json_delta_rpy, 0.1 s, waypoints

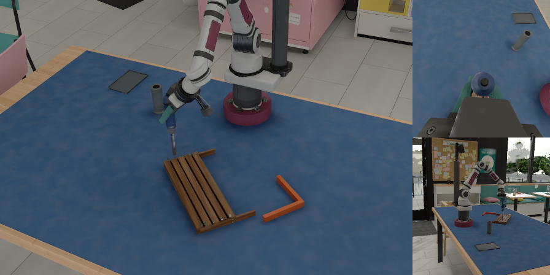R 352 -102 185, -12 -57 -81, -98 20 0, 30. Camera 1446 665 1130, -68 -40 -61, -46 88 -6

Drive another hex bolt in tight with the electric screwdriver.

{"arm": {"position": {"x": -0.1, "y": 4.5, "z": -2.0}, "rotation": {"roll": 0.0, "pitch": 0.0, "yaw": -0.3}, "grip": 0.01}}
